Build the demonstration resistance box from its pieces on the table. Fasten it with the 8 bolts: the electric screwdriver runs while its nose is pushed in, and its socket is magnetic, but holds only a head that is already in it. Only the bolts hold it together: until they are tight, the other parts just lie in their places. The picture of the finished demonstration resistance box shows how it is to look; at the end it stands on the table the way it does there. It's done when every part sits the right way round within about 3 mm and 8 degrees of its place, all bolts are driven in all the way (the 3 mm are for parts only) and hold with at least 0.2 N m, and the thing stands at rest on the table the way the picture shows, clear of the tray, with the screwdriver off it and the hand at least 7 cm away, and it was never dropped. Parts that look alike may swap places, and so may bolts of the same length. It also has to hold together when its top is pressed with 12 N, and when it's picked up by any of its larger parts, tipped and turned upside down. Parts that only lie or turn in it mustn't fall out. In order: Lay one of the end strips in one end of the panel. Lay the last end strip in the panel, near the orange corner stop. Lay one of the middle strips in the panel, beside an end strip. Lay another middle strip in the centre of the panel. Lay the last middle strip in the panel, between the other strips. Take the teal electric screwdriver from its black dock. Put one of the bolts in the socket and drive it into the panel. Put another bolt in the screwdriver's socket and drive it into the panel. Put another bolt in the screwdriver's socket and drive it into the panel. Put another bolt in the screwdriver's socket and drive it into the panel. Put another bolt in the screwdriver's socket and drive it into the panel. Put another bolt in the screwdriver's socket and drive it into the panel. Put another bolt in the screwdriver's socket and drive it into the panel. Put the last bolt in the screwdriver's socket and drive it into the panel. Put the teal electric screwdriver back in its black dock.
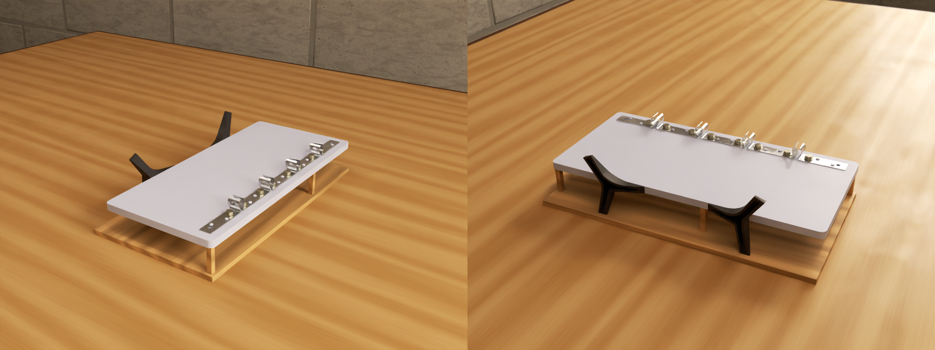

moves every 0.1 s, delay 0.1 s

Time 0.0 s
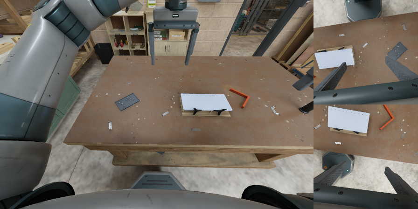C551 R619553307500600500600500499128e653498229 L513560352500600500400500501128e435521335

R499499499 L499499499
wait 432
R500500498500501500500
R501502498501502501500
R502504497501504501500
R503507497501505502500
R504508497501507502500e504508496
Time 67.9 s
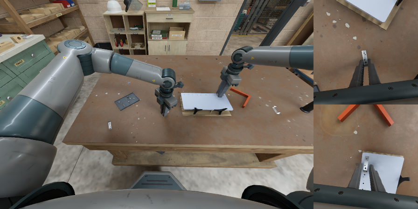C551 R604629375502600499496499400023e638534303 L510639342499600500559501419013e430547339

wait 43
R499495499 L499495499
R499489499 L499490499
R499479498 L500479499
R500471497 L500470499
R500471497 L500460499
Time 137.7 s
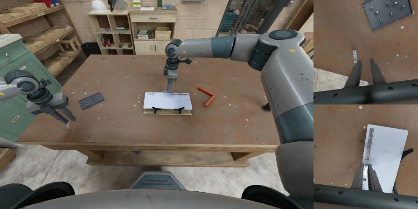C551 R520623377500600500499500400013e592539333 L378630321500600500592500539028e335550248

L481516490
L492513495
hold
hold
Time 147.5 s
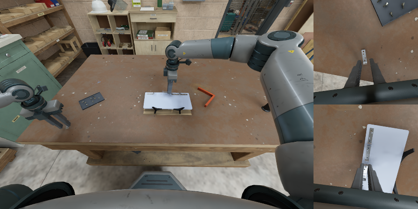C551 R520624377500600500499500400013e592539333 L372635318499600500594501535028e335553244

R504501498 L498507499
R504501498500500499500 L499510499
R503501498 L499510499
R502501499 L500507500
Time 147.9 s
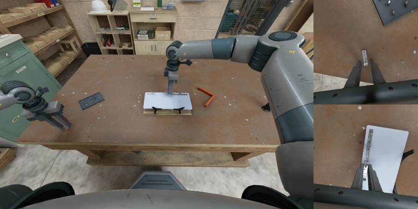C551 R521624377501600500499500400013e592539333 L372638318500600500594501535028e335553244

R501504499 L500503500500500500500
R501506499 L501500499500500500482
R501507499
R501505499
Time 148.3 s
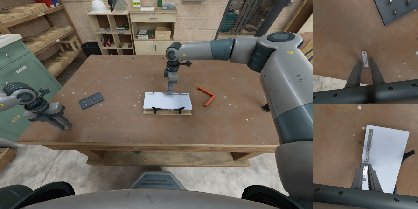C551 R521626377501600500499500400013e592540333 L372639318500600500594501535013e335553244

R501503499
hold
L501499499500500500497
hold
hold
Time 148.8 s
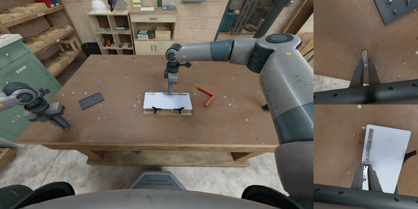C551 R521627377501600500499500400013e592541333 L372639318500600500594500535013e335553244

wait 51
R500501499
R500503499
hold
R500502499500500500515
R500500499500500500510
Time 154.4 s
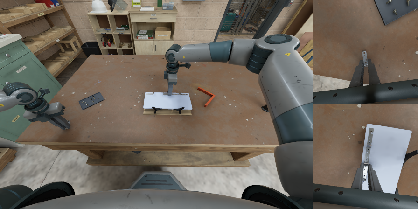C551 R521628377501600500499500400022e592541334 L372639318500600500594501535013e335553244

hold
R501499499
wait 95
R501499499500500501539 L500498500
R501495499 L501494499
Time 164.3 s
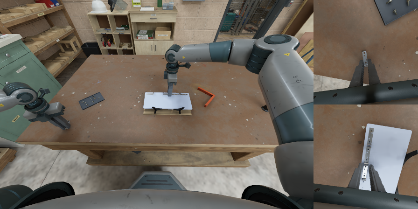C551 R521628377501600500499500400023e592542334 L372639318500600500594500535013e335553244

R502489499 L501488499
R506479499e502486498 L509480502500499500500
R513470498500499500500 L517473506500496500500
R529468496500498500500 L534475514500492500500
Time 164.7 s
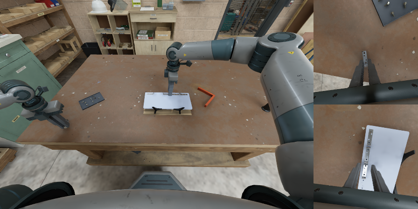C551 R523623377500600500499500400062e594538333 L374634319500600500593500536013e335552245

R546472492500497500500 L548482520500488500500
R558478491500496500500 L558489524500486500500
R562482491499496500500 L562492524500485500500
R561485491499496500500 L562493524500485500500e523478564
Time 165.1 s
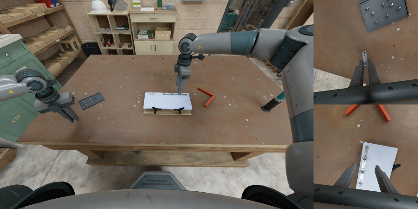C551 R540615374500600500503500400062e609534326 L391629327499600500587501550013e338546263

R560486491499496500500 L561493524500485500500
R562486490500496499500e542495471 L560492524500485500500
R566485490500496499500 L561491523501484499500
R567484489500496500500 L562490523501484499500
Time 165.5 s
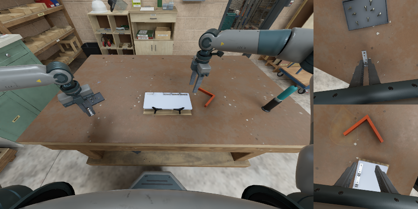C551 R561609372500600500508500400062e624532315 L412627336499600499576501565013e348539284

R567484487499496500500 L562490524501484499500e541484557
R565485487499496500500 L562491525500485500500
R564486488500496499500 L562492524500485500500
R564488490500496499500 L562494522500485500500
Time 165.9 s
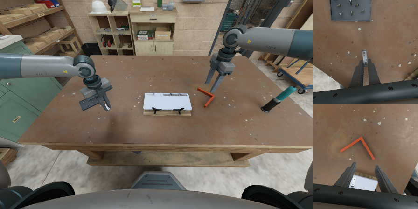C551 R586606367500600500514500401062e638533303 L436625346499600499560502580013e363535304

R564486492500496499500 L562495522501485499500e552493544
R564484491500496500500e523503470 L561495522501485499500
R563484490500496500500 L560495522501485499500
R563484490500497500500 L559493524501485500500
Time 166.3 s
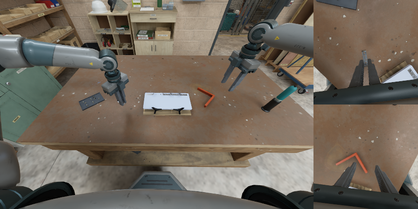C551 R606601365500600500518500402062e648534290 L454623353499600499547501588013e381531319

R562484490499496499500 L558493525501485500500
R562485490499496499500 L558493526501484500500
R560485490500496499500 L558492526501484499500
R560486489500496499500 L558491526501485499500
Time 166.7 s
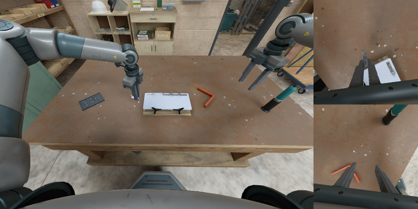C551 R630596362500600499523499403062e654535281 L477621363499600499527501596013e400531329

R560485490500496499500e507499484 L558489526501485499500e561498518
R560484490500496499500 L559490525501485500500
R559483490500497499500 L559492523501485500500
R559483490500496499500 L552499519501487500500
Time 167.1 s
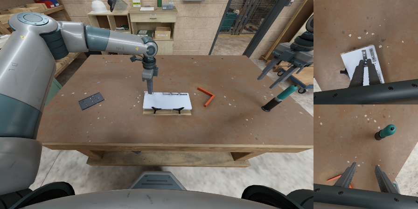C551 R651589359500600499528499404062e656534275 L497617372499600499509501600013e421529335

R560483490500496499500 L541510515501490499500
R560488490500496499500 L525517510501493499500
R558493490500497499500 L511519505
R547510491500497499500e499502503 L502513501
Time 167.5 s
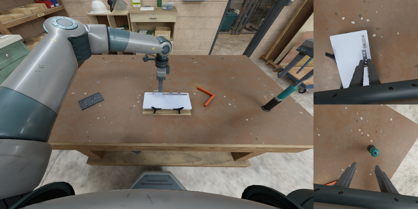C551 R672586356499600499532500405062e657534273 L506622376499600499501501600013e433533337

R532527493
R516540496
R506545498
R501546499
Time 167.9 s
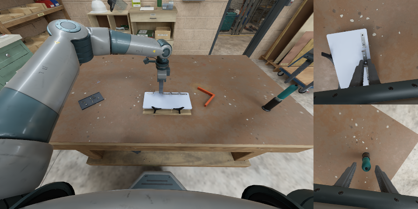C551 R678599355500600499533499406062e658537273 L506623376500600500501500600013e433534338

R500546498
R500537498
R500526498
R499513499
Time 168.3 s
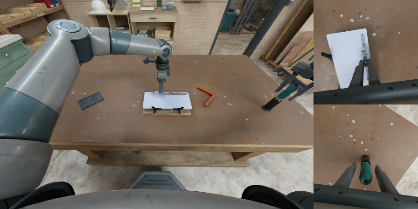C551 R679611355500600499533499406062e659542272 L506623376500600499501501600013e433534338

R499505499
hold
hold
hold
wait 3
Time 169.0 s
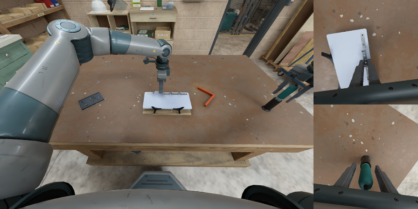C551 R679613355500600499533499406062e659543272 L506623376500600499501501600013e433534338

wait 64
R498498498
L499500500
R497497498 L498500500501500499500
R497496498 L498501501
R497496498500500500460
R498497498500500500460 L498501500
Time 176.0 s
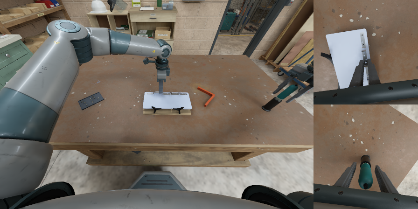C551 R678612355500600499533499406062e659543271 L506623376500600500501500600013e432534338

R499498498500500500460 L499503500
R499499498500500500468 L499505499
L500506499
L499506499
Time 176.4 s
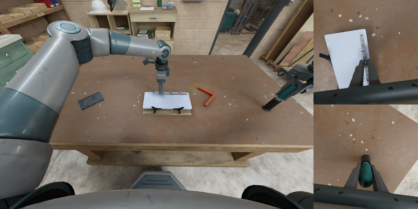C551 R678612355500600500533500406032e659543271 L506625377500600500501500600013e432535338

L499505499
L499503499
hold
hold
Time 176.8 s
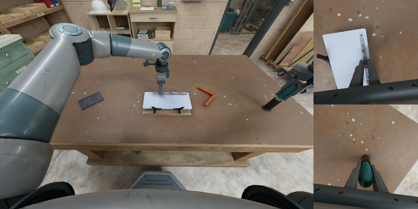C551 R678612355500600500533500406032e659543271 L506627377500600500501500600013e432536338

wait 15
L499500499
L499502499
L499503499
hold
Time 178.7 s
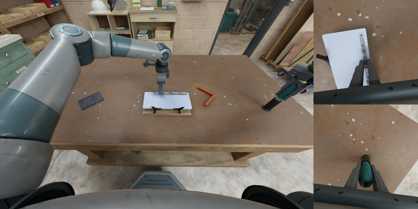C551 R678612355500600500533500406032e659543271 L506627377500600500501500600013e433537338

L499500499500500499514
L499499499500500499510
hold
hold
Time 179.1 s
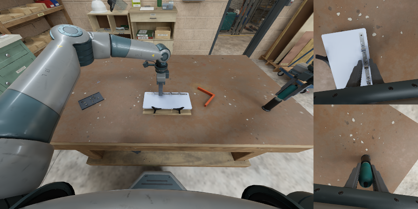C551 R678612355500600500533500406032e659543271 L506628377501600500501500600023e432537338

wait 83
R499496498 L500496499
R498491499 L500491500
R498479499 L495482499500501500500
R499465499 L487473497500502500500
R499451500 L470475496500505500500
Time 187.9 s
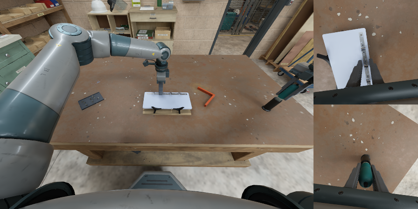C551 R678609354500600499533499406032e659541271 L505624377501600500502500600023e430534337

R499442501 L452486495500507500486
R496437502500499499500 L440498495500509500500
R492436502499498499500 L436505495500510500500
R480445502499495499500 L437506496500510500500
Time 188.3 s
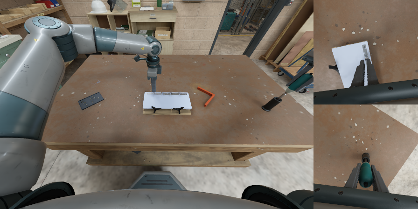C551 R677587355500600499534499406032e657535273 L487620375501600500512499599008e414532334

R464457503500491500500e493481508 L437504497500510501500
R449474505500487500500 L437503499500510501500
R440486506500484500500 L436502499500511501500
R437495507500483501500 L436504498499511500500
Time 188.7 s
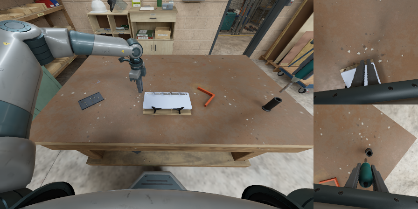C551 R663576357501600499546499411032e656530275 L465622375501600501524499597008e396533328

R436499508500483501500 L436505498499510500500e457505478
R436501509500483501500e492495515 L436505498500510500500
R435501510500483501500 L436504498500510500500
R435500510500483501500 L435504497500510501500
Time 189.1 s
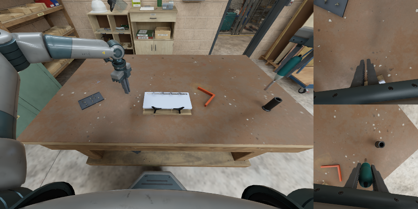C551 R644576360501600499562499421032e654529278 L446623374501600500535500594008e380534319

R434501511500483501500 L434506496500510501500
R434502511500483500500 L434506496500510501500
R433503511500483500500e481492529 L433505496500510500500
R433503510500483501500 L434506495500510500500
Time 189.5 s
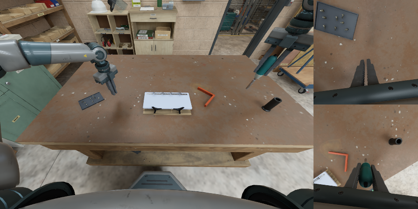C551 R622578363501600499576499435032e649527286 L424626373500600500546500589008e367538309

R433502510500483501500 L436507494500510500500
R434502510500483501500e474493532 L439509495500510501500
R434502511500483501500 L443508497500509501500
R435502511500483500500 L448509498500508501500e485507483
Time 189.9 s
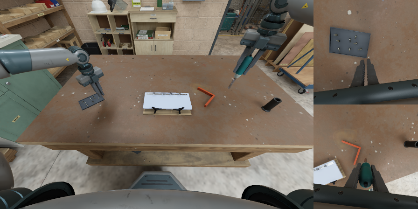C551 R599579367501600499588499452032e641524297 L402629371501600499557500582008e358542300

R436500511500483500500 L454510497500507500500
R437499510500483500500 L466512497500505500500
R437500510500483501500 L480514497
R438501510501483501500e461497531 L493510499
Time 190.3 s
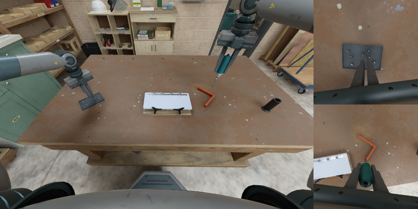C551 R577581371502600499596498471032e630523308 L387633370501600499563500578008e354545295

R440503510501484501500 L499505500501501501500e503502504
R447503509501485500500
R455502506500487500500
R465502504500490500500
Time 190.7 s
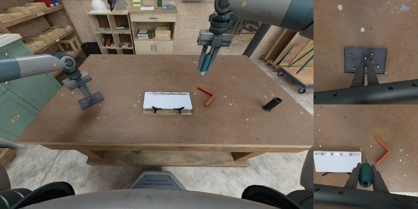C551 R557581375501600500600499490032e617521317 L386635371500600500564500577008e355544295

R473501503500492501500
R482500502
hold
hold
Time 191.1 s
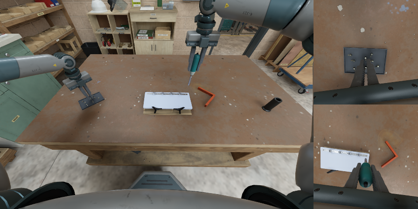C551 R547582376501600500600499499032e611521320 L387635370500600500564500577008e355544295

hold
hold
L501499499
hold
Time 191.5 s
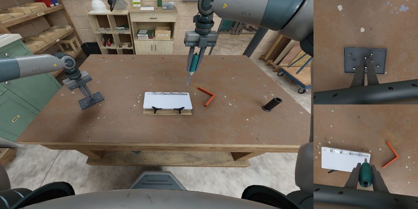C551 R547582376501600500600499499032e611521321 L387635371500600500564500577008e355544295

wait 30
L501498499500501500500
L502498498500504500500
L503498498500510500500
L505498498500518500500
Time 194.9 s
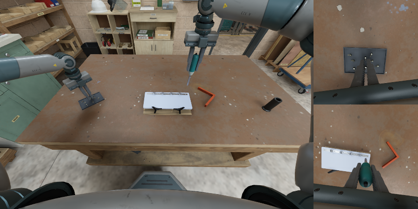C551 R547582376501600500600499499032e611521321 L387635370500600500566500575008e355544295

L506497499500527500500
L509497499500536500500
L510498499500542500500
L511499499500545500500
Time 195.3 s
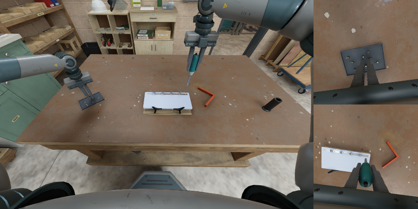C551 R547582376501600500600499499032e611521321 L389634370500600499587500549008e355544296

L511500499500546500500e505500506
L511500499500546500500
L511500499501544500500
L510500499501539500500
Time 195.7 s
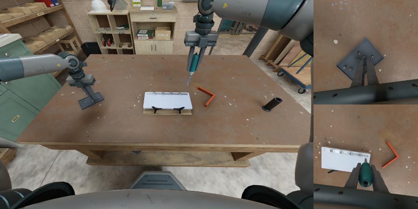C551 R547582376501600500600499499032e611521320 L392634370500600499600500496008e356544297

L508501499500532500500
L505501499500522500500
L504500500500514500500
hold
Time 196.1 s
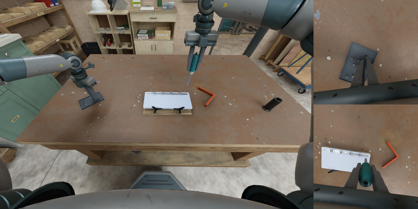C551 R547582376501600500600499499032e611521320 L395635370499600500592500461008e357545298

hold
hold
L501498499500500500500
hold
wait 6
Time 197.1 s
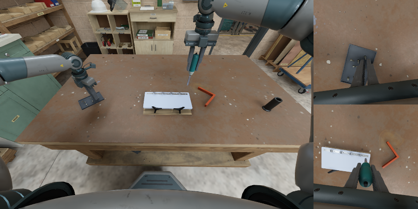C551 R547582376501600500600499499032e611521320 L395635370500600500590500457008e357545298

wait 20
L501499499500499500500
L501499498500498500500
L501499498500496500500
L502499498500494500500
L502502498500493500500
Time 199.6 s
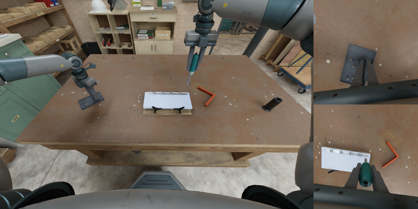C551 R547582376501600500600499499032e611521320 L395635370500600500592500460008e357545298

L502506499
L501508499500497500500
L500507499
L500504499
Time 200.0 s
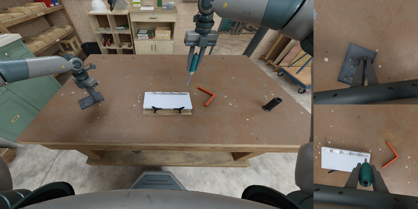C551 R547582376501600500600499499032e611521320 L396638370500600499594500465008e357546298

hold
L501500499
hold
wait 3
L501499499500500500503
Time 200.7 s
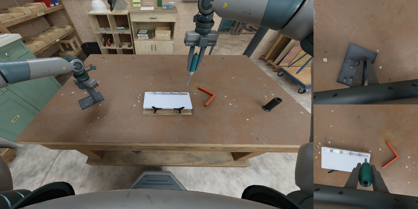C551 R547582376501600500600499499032e611521321 L396638370500600500594500466008e357546298

L501499499500500500503
L501499499500500500496
hold
hold
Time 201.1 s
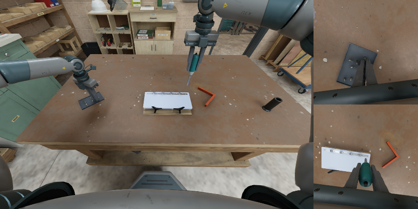C551 R547582376501600500600499499032e611521321 L396638370500600500594500466005e357546299

L501499500
L502499501
hold
L501500502
Le504498504
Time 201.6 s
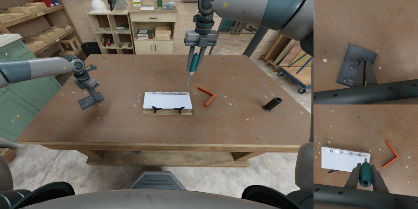C551 R547582376501600500600499499032e611521321 L396638371500600499594500466005e357547299

Re498498501
Le503499503
R500498499e499496501
Le501504502
